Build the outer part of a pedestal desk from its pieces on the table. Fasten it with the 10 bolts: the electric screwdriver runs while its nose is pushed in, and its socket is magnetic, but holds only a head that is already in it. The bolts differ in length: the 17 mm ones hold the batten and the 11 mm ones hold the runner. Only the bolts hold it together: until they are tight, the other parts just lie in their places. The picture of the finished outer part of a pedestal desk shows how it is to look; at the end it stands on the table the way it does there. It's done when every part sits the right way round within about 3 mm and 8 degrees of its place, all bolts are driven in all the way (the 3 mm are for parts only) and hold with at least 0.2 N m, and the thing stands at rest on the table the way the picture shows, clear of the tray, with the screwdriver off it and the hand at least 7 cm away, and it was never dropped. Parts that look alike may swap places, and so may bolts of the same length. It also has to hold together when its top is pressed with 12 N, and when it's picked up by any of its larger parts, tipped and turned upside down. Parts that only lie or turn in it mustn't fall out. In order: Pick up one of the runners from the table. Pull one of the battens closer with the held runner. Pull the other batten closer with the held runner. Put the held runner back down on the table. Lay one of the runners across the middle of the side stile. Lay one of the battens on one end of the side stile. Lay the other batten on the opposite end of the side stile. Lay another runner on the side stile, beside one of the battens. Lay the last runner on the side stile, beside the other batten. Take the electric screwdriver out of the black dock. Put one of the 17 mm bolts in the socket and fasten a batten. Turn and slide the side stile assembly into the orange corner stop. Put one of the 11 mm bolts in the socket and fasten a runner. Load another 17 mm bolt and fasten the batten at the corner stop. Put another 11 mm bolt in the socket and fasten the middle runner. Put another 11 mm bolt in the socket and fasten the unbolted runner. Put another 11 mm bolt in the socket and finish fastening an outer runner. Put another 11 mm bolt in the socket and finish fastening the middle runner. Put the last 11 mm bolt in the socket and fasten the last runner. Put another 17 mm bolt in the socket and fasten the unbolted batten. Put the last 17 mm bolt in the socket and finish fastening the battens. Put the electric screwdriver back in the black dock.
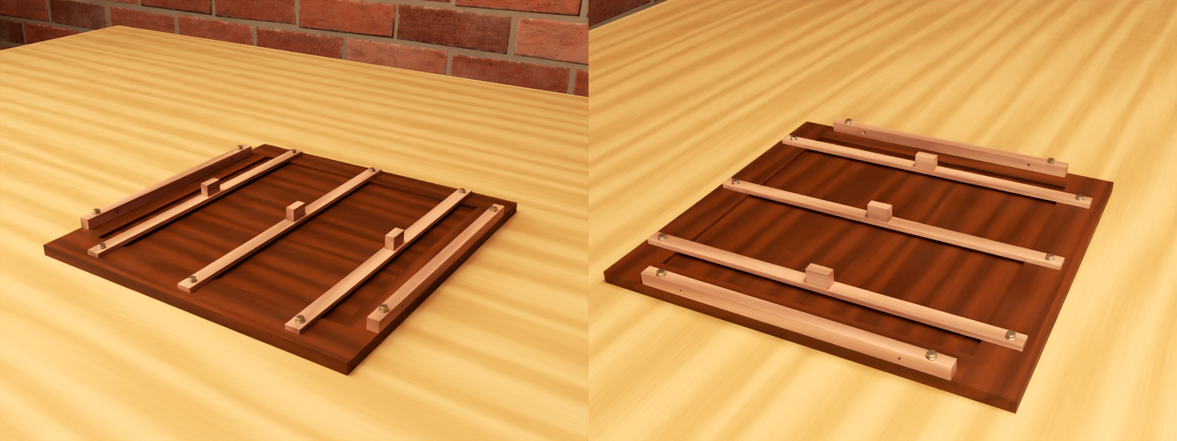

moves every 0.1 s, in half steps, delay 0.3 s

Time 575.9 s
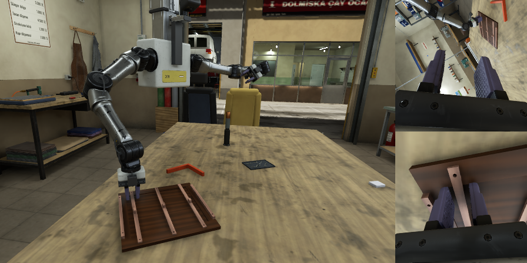C515 R440614442500600499594500535025e397515487 L573504611423537448556578472044e574495708

R494468513
R491468519
R491476522
R493486520
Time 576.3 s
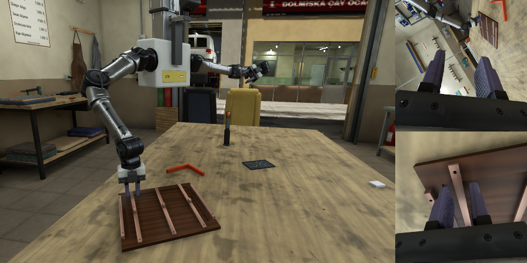C515 R440609443500600499594501535025e393511486 L573504611423537448556578472044e574495708

R495494514
hold
hold
hold
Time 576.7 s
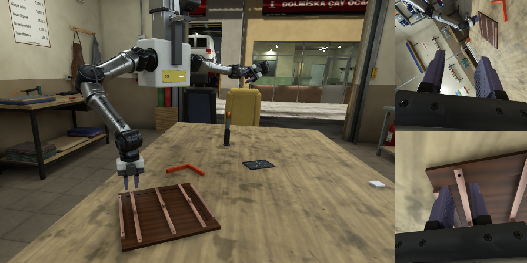C515 R438605447500600499594500535025e389508487 L573504611423537448556578472044e574495708

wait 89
R500498500500500500515
R500492500
R500486500500500500530
R500482500
R499478499500502500540
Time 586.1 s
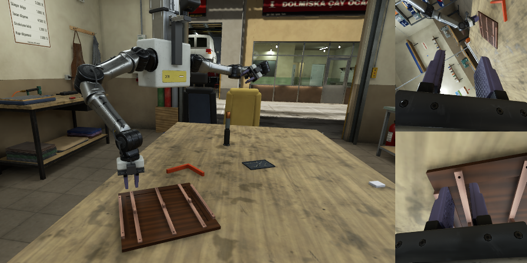C515 R438605448500600499594500535025e388507487 L573504611423537448556578472044e574495708

R499478499500502500540
R500480500500500500540
R500484500500500500540
R501488501501500499532
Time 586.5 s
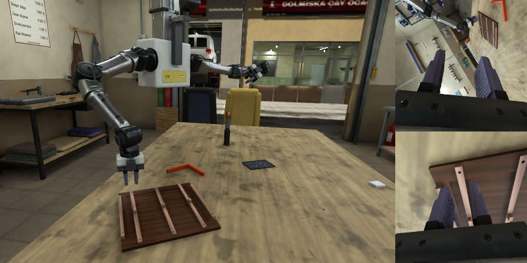C515 R438601447500600499594500534031e386505487 L573504611423537448556578472044e574495708

R501494501
hold
hold
hold
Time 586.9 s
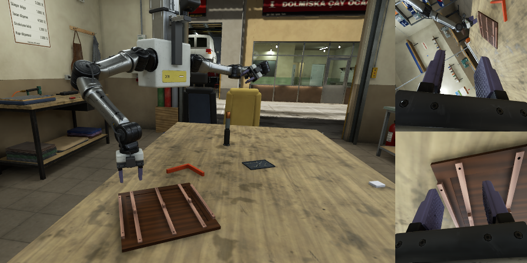C515 R438598448500600500594500534067e385504487 L573504611423537448556578472044e574495708

hold
B502501504
B507505516
B515509534
B523512551
B528515563
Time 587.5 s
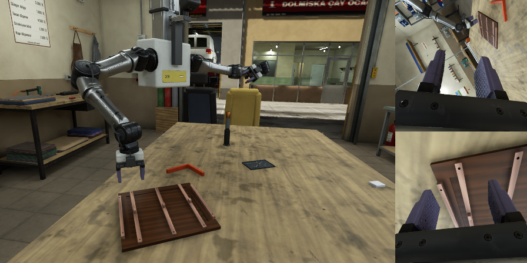C515 R440598447500600500594500535072e389504486 L573504611423537448556578473044e574495710

B531515568
B532513568
B530511563
B525508552
